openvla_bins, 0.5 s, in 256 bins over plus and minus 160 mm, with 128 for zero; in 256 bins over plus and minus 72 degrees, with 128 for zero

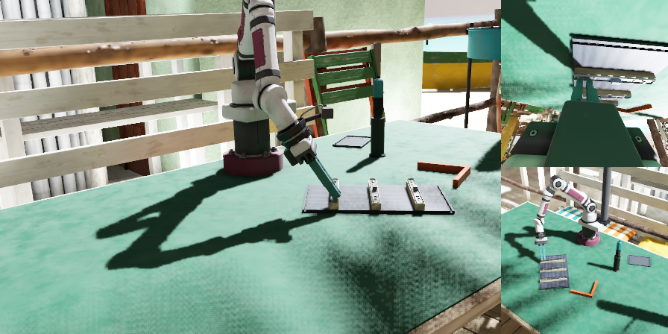R 180 53 1123, 58 80 17, 15 -30 94, 6. Camera 396, -5 -96 -26

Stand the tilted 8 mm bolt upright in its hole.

128 128 127 129 127 133 22
